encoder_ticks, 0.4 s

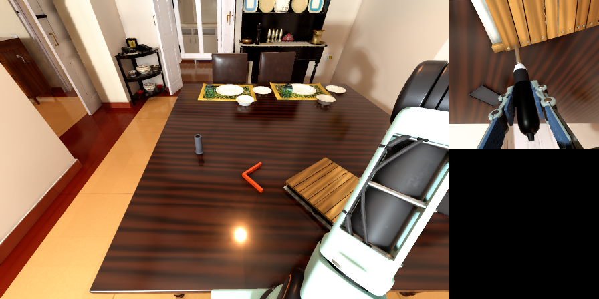R joints 38 37 -16 83 8 33 4, 476 -535 209, 26 -42 -87, 85 53 0, 29. Torso joints 303. Base. Camera 3 136 687, 76 -1 -65, -1 -100 0
2479,2465,1870,2991,2144,2419,2095,29,303,0,0,2048

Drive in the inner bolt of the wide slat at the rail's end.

2479,2478,1872,2996,2146,2403,2096,0,302,0,0,2048
